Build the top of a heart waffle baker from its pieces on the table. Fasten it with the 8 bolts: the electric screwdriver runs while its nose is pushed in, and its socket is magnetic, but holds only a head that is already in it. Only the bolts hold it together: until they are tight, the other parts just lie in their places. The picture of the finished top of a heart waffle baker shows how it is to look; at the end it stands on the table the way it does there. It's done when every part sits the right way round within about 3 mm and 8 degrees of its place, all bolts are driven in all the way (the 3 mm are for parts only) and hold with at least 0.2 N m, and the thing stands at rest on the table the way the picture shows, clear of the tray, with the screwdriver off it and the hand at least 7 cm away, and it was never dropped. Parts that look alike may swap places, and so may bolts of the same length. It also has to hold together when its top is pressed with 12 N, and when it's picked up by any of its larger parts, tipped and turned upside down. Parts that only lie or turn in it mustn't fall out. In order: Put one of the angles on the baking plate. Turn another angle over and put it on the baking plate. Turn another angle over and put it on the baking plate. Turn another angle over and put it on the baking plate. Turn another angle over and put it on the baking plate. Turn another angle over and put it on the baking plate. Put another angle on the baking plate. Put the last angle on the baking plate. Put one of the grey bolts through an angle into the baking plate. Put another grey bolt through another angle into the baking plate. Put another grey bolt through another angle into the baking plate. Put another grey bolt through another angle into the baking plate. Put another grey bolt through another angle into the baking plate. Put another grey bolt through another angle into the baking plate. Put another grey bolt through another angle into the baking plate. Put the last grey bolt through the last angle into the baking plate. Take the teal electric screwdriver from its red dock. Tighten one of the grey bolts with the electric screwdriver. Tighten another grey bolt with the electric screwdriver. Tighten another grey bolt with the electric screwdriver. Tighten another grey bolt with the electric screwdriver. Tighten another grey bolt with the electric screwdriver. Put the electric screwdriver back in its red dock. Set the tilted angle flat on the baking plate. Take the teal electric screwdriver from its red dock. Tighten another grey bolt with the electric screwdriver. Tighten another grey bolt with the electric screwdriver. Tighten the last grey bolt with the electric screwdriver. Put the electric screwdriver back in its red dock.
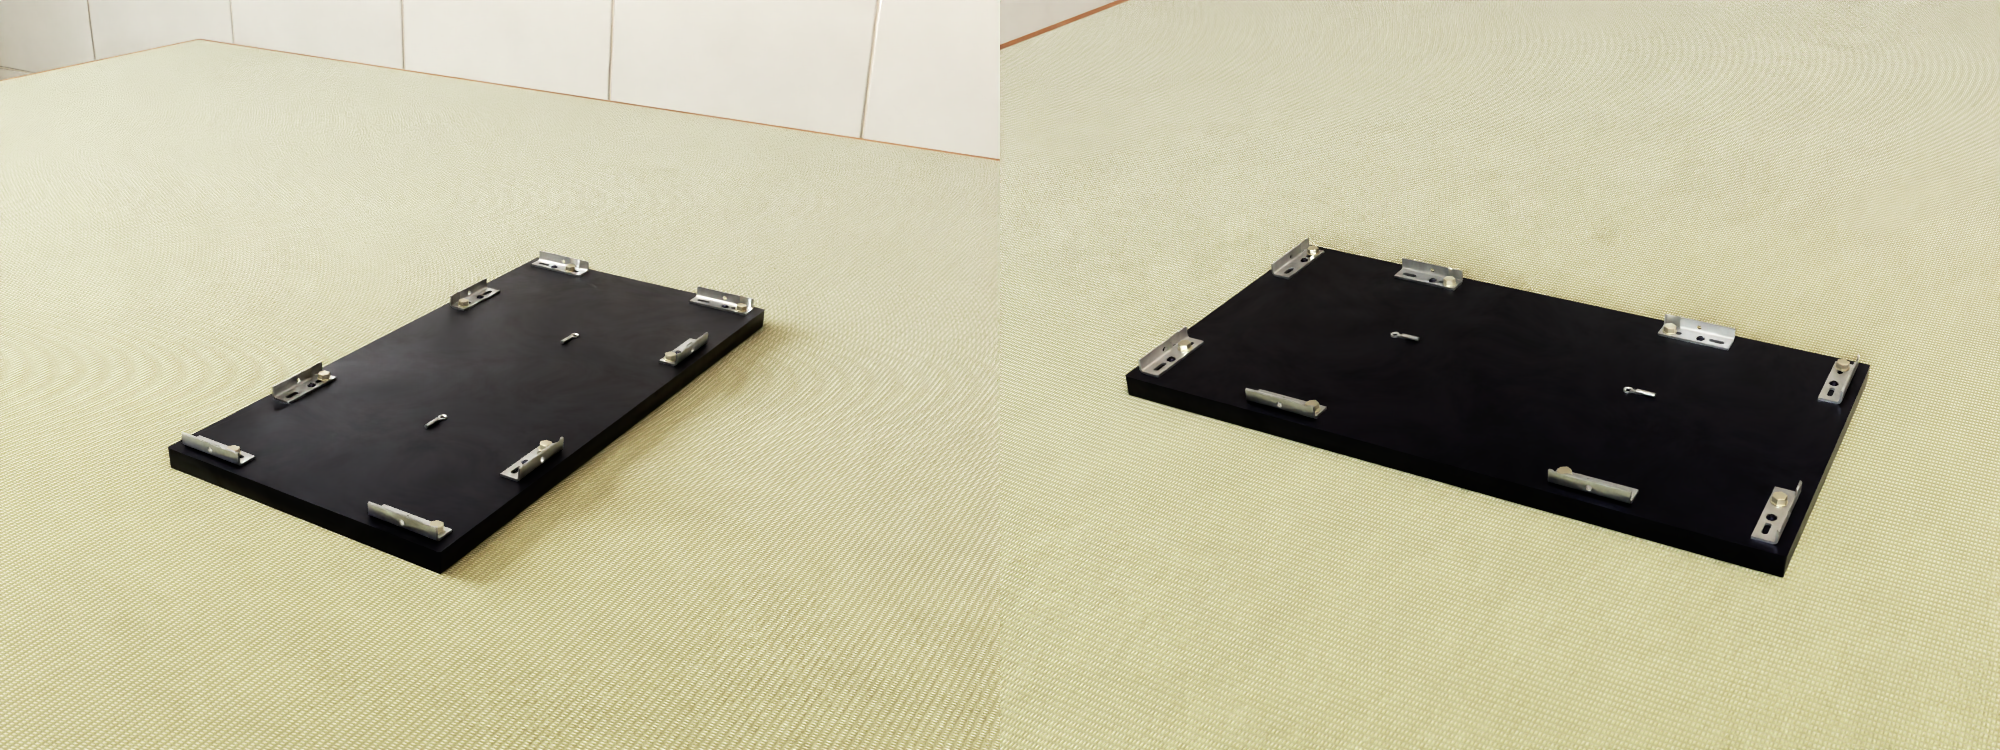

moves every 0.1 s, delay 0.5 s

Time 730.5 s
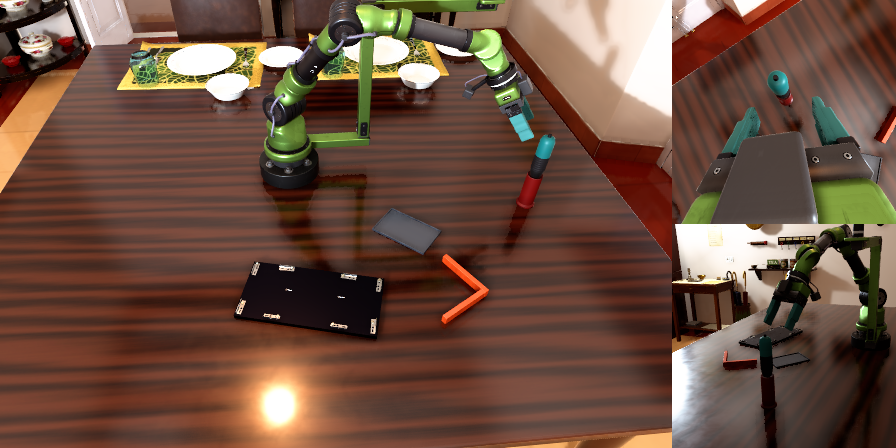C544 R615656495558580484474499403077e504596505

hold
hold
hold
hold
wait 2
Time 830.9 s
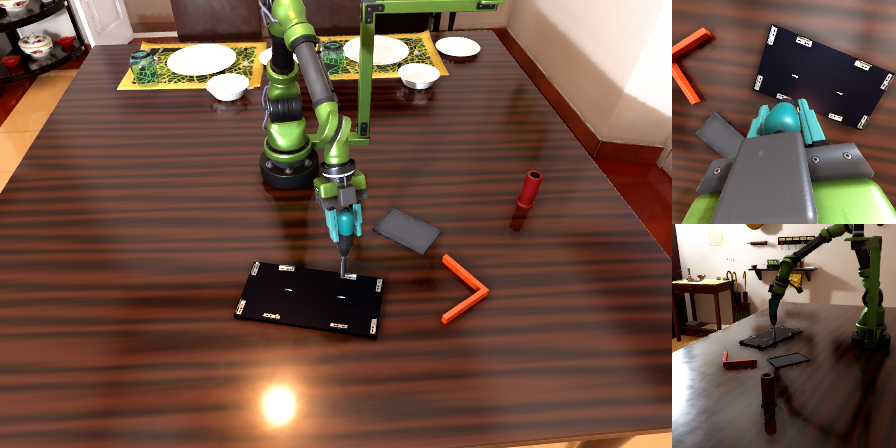C544 R504676426511594469406499465040e471585507

R500504500
hold
hold
hold
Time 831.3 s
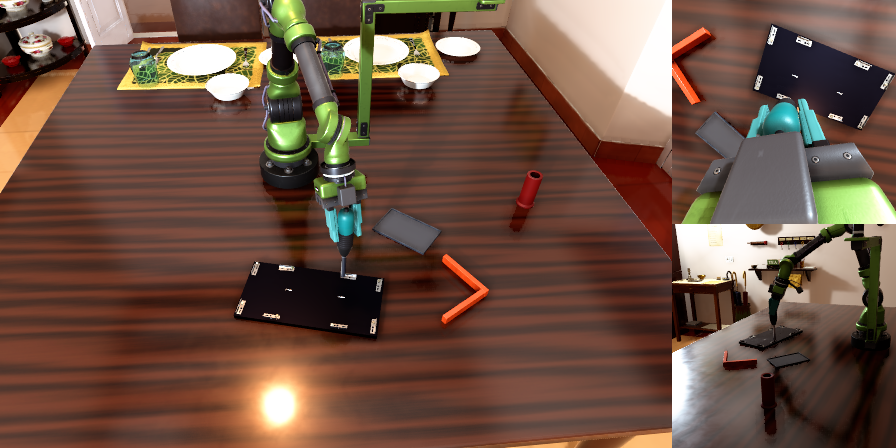C544 R504676426511594469406499465040e471585507

hold
hold
R500504500
hold
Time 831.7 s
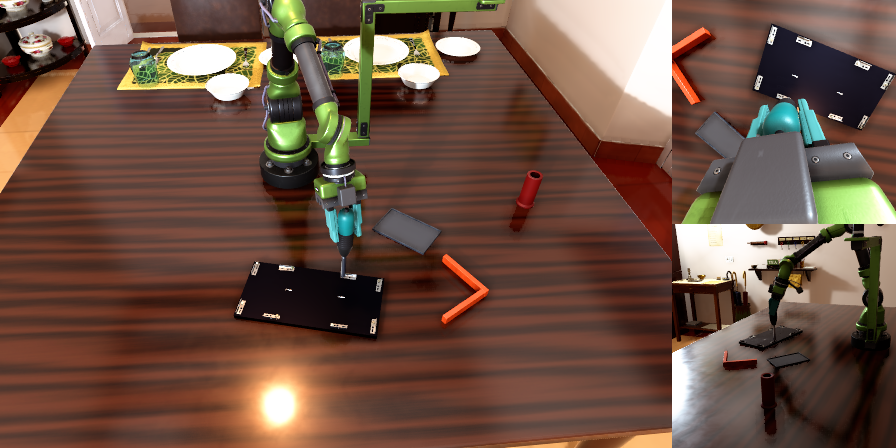C544 R504677426511594469406499465040e471585507

hold
R500504500
hold
hold
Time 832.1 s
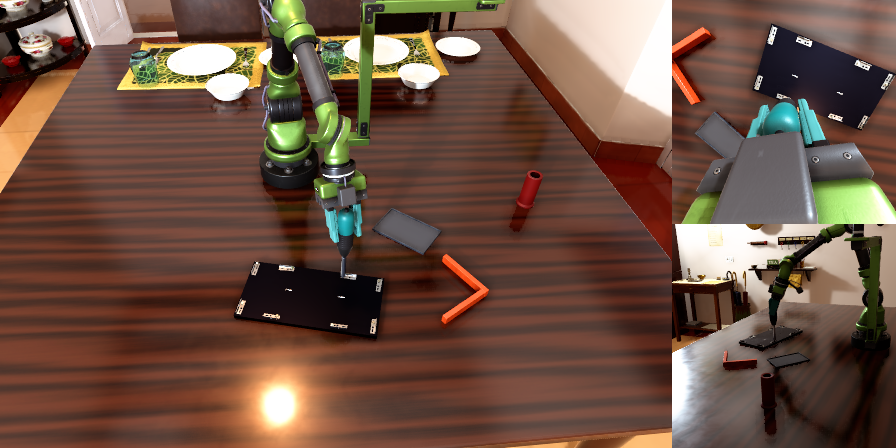C544 R504677426511594469406499465040e471585507

hold
R500504500
hold
hold
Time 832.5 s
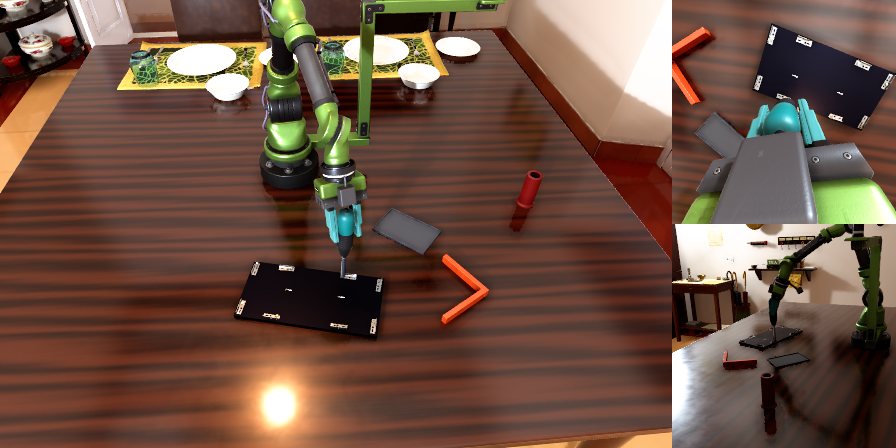C544 R504677426511594469406499465040e471585507

hold
hold
hold
hold
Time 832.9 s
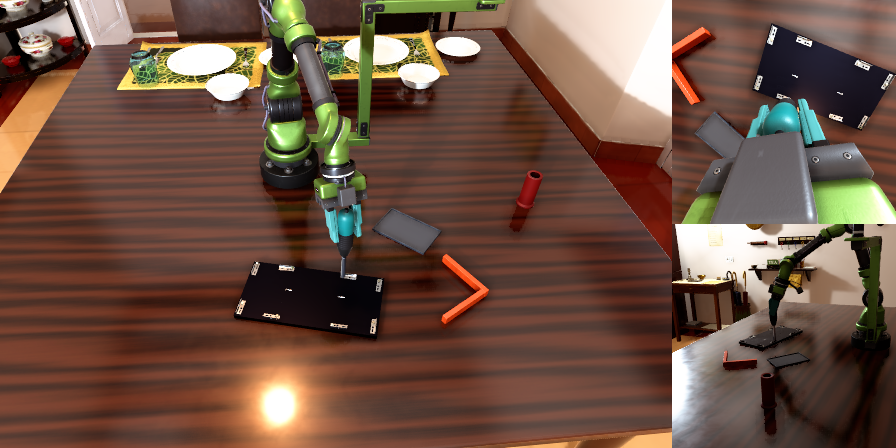C544 R504677426511594469406499465040e471585507

hold
hold
hold
hold
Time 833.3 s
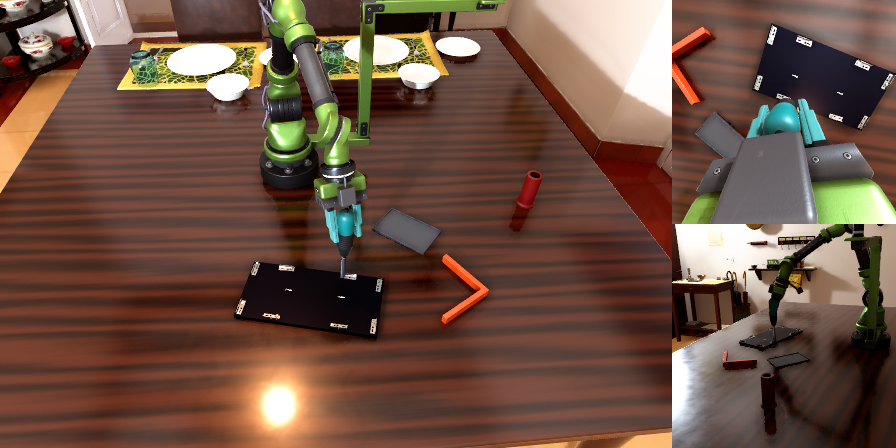C544 R504677426511594469406499465040e471585507

R499503500500500498500
R496500499501500497500
R493498498502500494500
R488499496504500491500
